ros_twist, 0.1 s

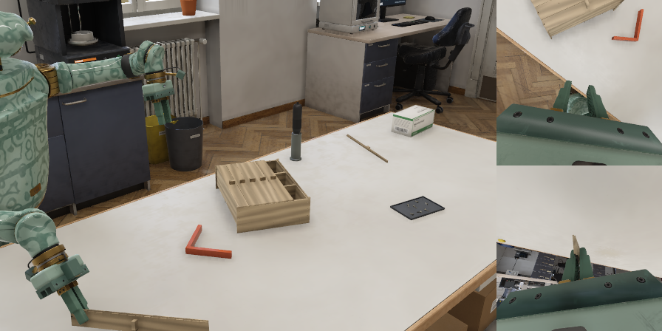R 606 -555 111, 58 -29 -76, 14 95 -26, 4. L 534 193 275, 21 -16 -96, -20 -97 12, 30. Base. Camera 1100 -1331 834, -17 90 -41, 98 19 0

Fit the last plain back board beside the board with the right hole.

right_twist: {linear: {x: 0.005, y: 0.208, z: 0.062}, angular: {x: -0.58, y: -0.07, z: 0.96}}
right_gripper: {position: 0.000}
left_twist: {linear: {x: 0.037, y: -0.088, z: -0.031}, angular: {x: -0.37, y: 0.48, z: 0.15}}
left_gripper: {position: 0.030}
cmd_vel: {linear: {x: 0.000, y: 0.000}, angular: {z: 0.00}}
